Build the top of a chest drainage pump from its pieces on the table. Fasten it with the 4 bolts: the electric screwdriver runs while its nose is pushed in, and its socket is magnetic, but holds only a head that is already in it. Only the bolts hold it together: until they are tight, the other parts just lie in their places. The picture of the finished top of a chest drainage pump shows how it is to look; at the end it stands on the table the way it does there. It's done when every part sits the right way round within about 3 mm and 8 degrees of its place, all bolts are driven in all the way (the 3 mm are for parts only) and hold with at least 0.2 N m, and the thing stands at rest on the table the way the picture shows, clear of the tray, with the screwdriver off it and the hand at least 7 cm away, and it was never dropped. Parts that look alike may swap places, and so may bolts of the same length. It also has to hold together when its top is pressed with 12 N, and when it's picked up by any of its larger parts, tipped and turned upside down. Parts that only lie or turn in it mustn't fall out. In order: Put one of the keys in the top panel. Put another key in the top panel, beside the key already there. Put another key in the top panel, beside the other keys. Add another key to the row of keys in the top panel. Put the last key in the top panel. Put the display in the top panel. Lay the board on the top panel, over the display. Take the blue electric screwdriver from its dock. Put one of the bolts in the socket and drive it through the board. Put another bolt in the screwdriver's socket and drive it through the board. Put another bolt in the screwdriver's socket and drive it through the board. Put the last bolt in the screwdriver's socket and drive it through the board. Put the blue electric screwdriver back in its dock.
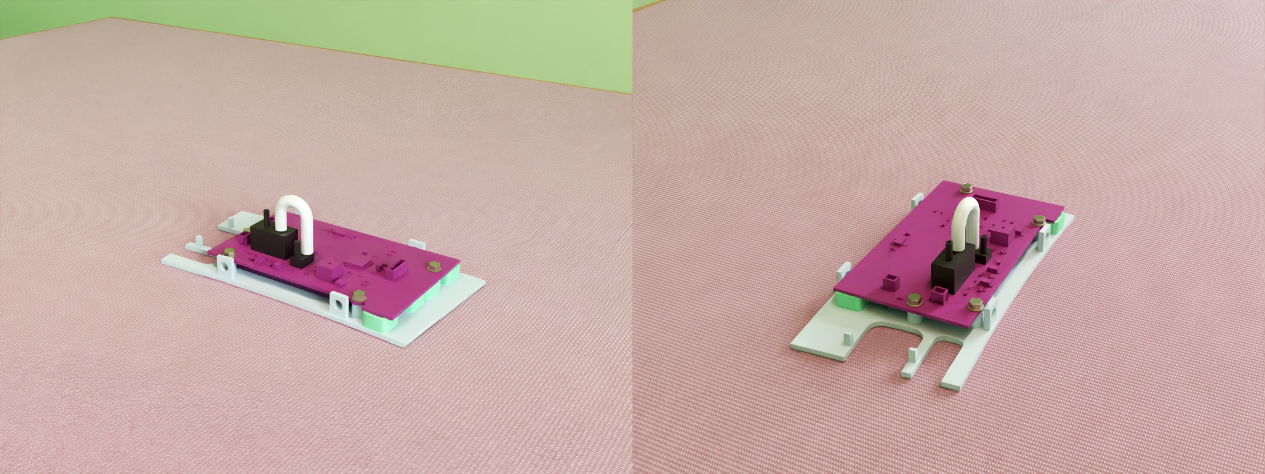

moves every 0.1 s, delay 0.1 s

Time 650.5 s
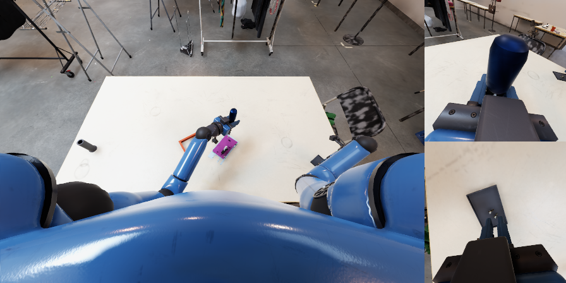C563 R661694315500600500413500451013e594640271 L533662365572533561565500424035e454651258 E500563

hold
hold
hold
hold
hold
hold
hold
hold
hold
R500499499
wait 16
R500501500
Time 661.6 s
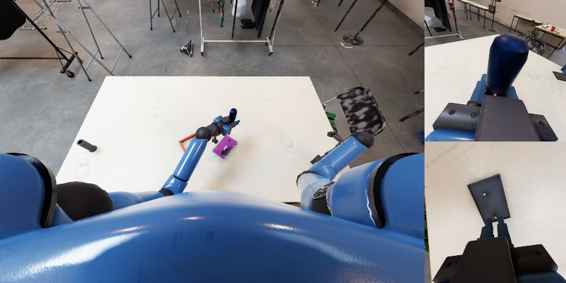C563 R661697320500600500415500448009e596638274 L533662365572533561565500424035e454651258 E500563

R504521496500493499500
R503516497500495500500
R501510498
R500506499
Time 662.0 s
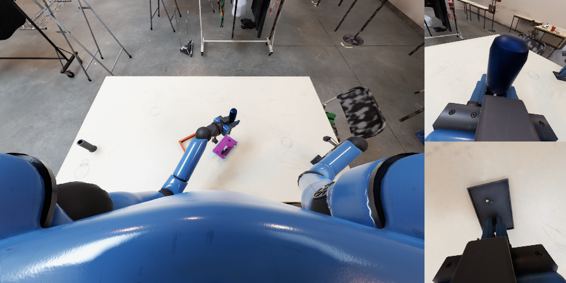C563 R662704319500600500419500442009e596638274 L533662365572533561565500424035e454651258 E500563

R499504499
hold
hold
R500501500500500500497
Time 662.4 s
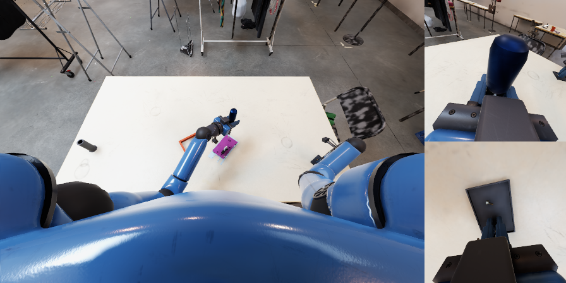C563 R663705319500600500418500442009e597638274 L533662365572533561565500424035e454651258 E500563

hold
hold
hold
R500501500500500500497
hold
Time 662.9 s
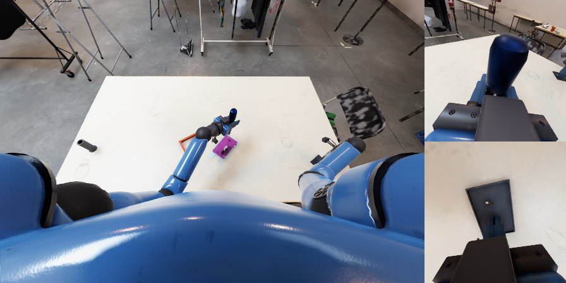C563 R663705319500600500418500442003e597638274 L533662365572533561565500424035e455651258 E500563

hold
R500501500500500500504
hold
hold
hold
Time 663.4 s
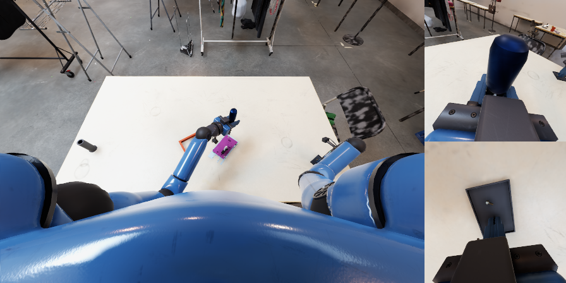C563 R663705319500600500418500442003e597638274 L533662365572533561565500424035e455651258 E500563

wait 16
R500499500
R499496500
R497491501501499501500
R493486502502499502500
R485484505504497504500
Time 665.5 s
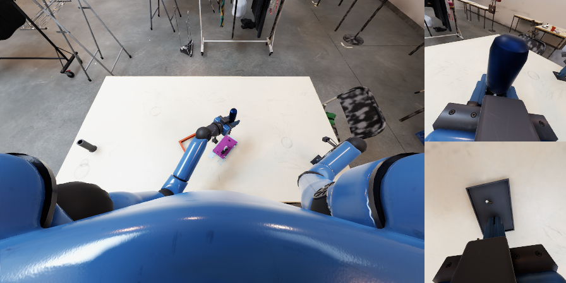C563 R661703319499600501419500441003e595639273 L533662365572533561565500424035e454651258 E500563

R472487509507495507500
R461492513509493510500
R453495516511491513500
R448497517512491515500
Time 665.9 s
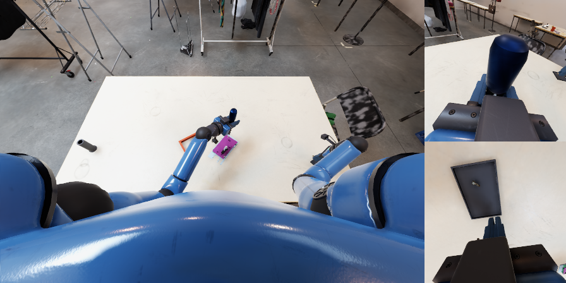C563 R648698324487598512425498434003e589643270 L533662365572533561565500424035e454651258 E500563

R447497517513491515500
R447497516513491515500
R447496517513492515500
R448495518513493515500 L502498498
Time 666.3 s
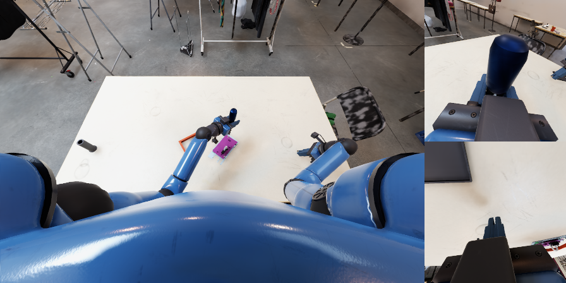C563 R624697331463589526435496424003e581647266 L533662365572533561565500424035e454651258 E500563

R448495518512493515500 L507495497500501500500
R447495518512493516500 L516490495500503500500
R447494517512494516500 L527483492500505500500
R447494516512494516500 L535479489500506500500
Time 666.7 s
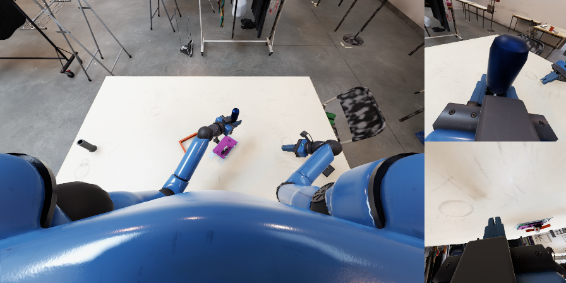C563 R601694339441573536444496417003e575649264 L538659363574533559563500422035e457651261 E500563

R448494515512495516500 L541476488500507500500
R449493515511495516500 L542477488500507501500
R449492515511495516500 L539480489500506500500
R451492515510496516500 L531487491500505500500
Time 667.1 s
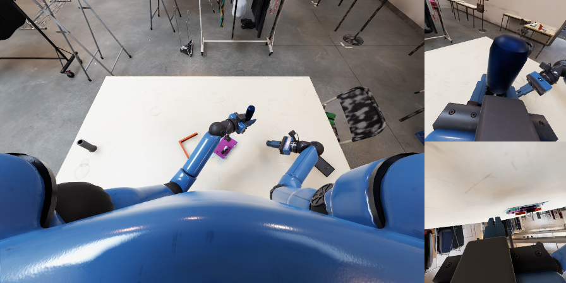C563 R578691346423550541452498412003e569650263 L556649359579533552555500416035e464648267 E500563

R455494515509497515500 L519495494500504500500
R462496513507498513500 L509501496
R473497509505499509500 L503504498
R484498505503500505500 L500503499
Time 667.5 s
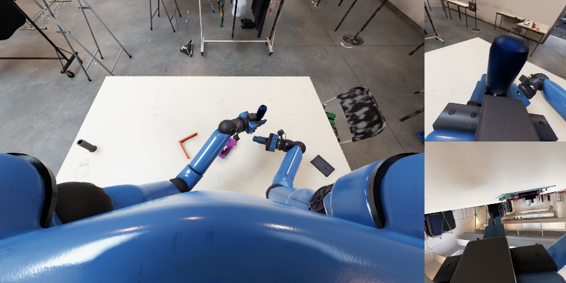C563 R560689351413528542457500410003e567650263 L564648356581533548551500414035e467647269 E500563

R493499502502500503500
R498499500501500501500
hold
hold
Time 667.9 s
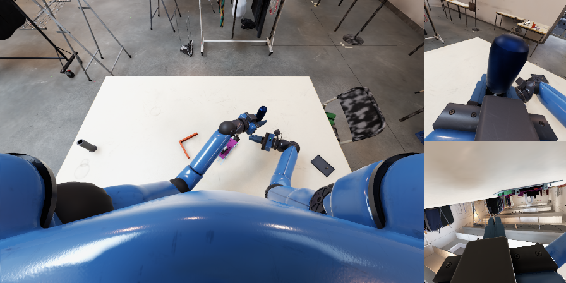C563 R557689352413524542457500410003e567650263 L564649356581533548551500414035e467648268 E500563

hold
hold
hold
hold
L500499500
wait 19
L499500499
L499503499
L499505500
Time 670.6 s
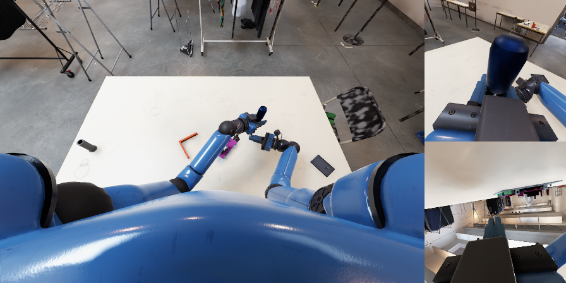C563 R557689352413524542456500410003e567650263 L564650356581533548551500414035e467648268 E500563

L500506501
L501505501
L500503501
L498501500
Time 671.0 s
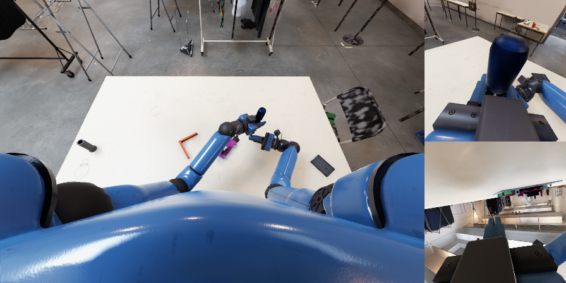C563 R557689352413524542456500410003e567650263 L564652357581533548551500414035e467648268 E500563

L496500498
L497500497
L499499497
L501499497
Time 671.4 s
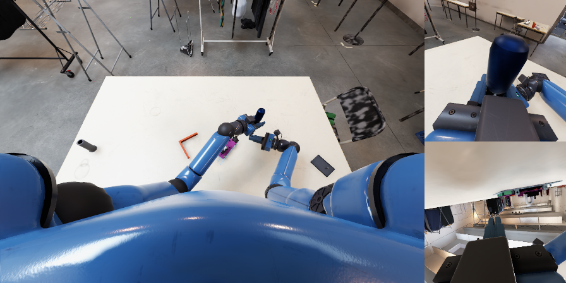C563 R557689352413524542456500410003e567650263 L563653356581533548551500414035e466648268 E500563

L502499498
L503499500
L502499502
L500499502
